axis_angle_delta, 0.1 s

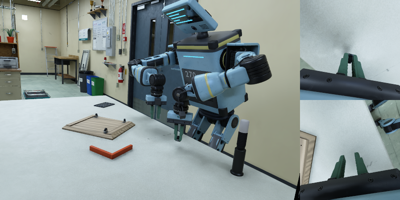R 397 -5 77, -1 0 -100, -94 34 1, 26. L 438 252 49, -1 0 -100, 66 -75 0, 11. Base. Camera 1091 976 419, -54 -82 -20, -84 54 6

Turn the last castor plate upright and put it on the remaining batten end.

right position: 0.0 0.0 0.0; rotation: -0.86 0.50 0.08 0.1
left position: 4.3 -0.8 0.8; rotation: 0.17 -0.14 -0.98 1.4; gripper: 0.0
